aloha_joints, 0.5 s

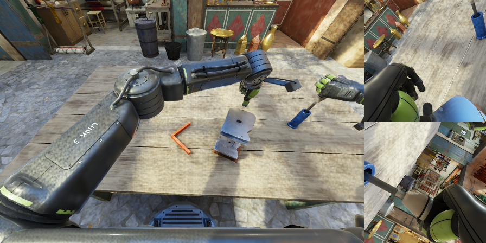R joints 37 63 -7 52 121 -59 -152, 589 -613 221, 94 -24 -25, 23 97 -4, 0, tips 15 42 123, 21 49 125, 4 45 122, -12 47 122, -28 51 109. L joints 95 -20 -89 55 67 -63 46, 507 -271 199, 4 -3 -100, -81 59 -5, 11, tips 18 -29 107, 18 -66 108, 6 -43 74, -10 -40 66, -22 -40 59. Torso joints 354. Base. Head 0 50. Camera 100 -5 559, 64 0 -77, 0 -100 0
[1.657, -0.355, -1.546, 0.960, 1.165, -1.092, 0.795, 0.11, 0.018, -0.029, 0.107, 0.018, -0.066, 0.108, 0.006, -0.043, 0.074, -0.010, -0.040, 0.066, -0.022, -0.040, 0.059, 0.646, 1.108, -0.120, 0.914, 2.103, -1.036, -2.654, 0.00, 0.015, 0.042, 0.123, 0.021, 0.049, 0.125, 0.004, 0.045, 0.122, -0.012, 0.047, 0.122, -0.028, 0.051, 0.109, 0.354, 0.000, 0.000, 0.000, 0.001, 0.872]

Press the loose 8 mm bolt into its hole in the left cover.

[1.657, -0.354, -1.545, 0.962, 1.165, -1.092, 0.796, 0.11, 0.018, -0.029, 0.107, 0.018, -0.066, 0.108, 0.006, -0.043, 0.073, -0.010, -0.040, 0.066, -0.022, -0.040, 0.058, 0.594, 1.053, -0.110, 0.852, 2.140, -1.025, -2.769, 0.00, 0.024, 0.066, 0.112, 0.018, 0.022, 0.110, 0.005, 0.044, 0.121, -0.012, 0.047, 0.122, -0.027, 0.051, 0.109, 0.354, 0.000, 0.000, 0.000, 0.001, 0.872]
